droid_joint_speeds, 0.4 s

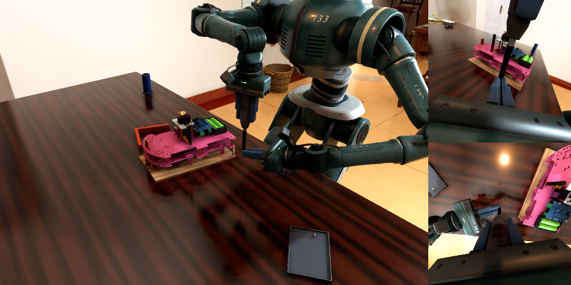R joints 95 0 -90 79 -85 91 59, 433 84 217, 0 -1 -100, 35 -94 1, 31. L joints 20 53 -48 106 -50 28 -86, 431 95 98, 34 -91 -23, -94 -35 0, 2. Torso joints 376. Base. Camera 1024 696 634, -53 -68 -51, -79 62 0

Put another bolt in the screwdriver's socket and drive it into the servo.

[0.02, 0.00, 0.02, 0.00, 0.02, 0.02, 0.00, 1.00, 0.00, 0.00, 0.00, 0.00, 0.00, 0.00, 0.00, 1.00, 0.000, 0.000, 0.000, 0.000]
